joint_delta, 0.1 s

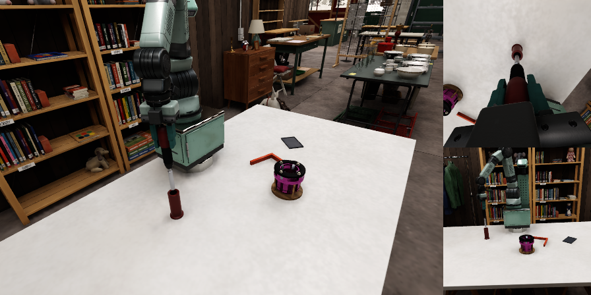R joints 17 9 -38 133 8 40 -3, 198 -283 292, 1 -1 -100, -85 -53 0, 34. Camera 724 -660 628, -55 67 -50, 78 63 -3

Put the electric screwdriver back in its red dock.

R505507503502510495489466
